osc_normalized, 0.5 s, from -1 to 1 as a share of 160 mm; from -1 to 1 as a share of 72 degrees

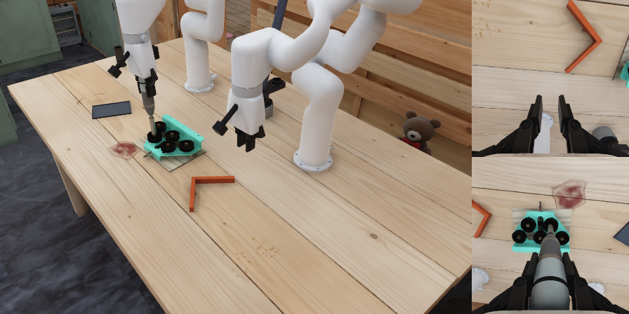R 421 -72 224, -1 6 -100, 10 -99 -6, 36. L 329 305 190, -1 0 -100, 9 -100 0, 24. Camera 890 962 810, -49 -61 -62, -78 62 0

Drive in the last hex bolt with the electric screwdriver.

[-0.007, 0.050, 0.005, -0.042, -0.008, 0.001, 1.00, 0.000, 0.000, 0.000, 0.000, 0.000, 0.000, 0.45]
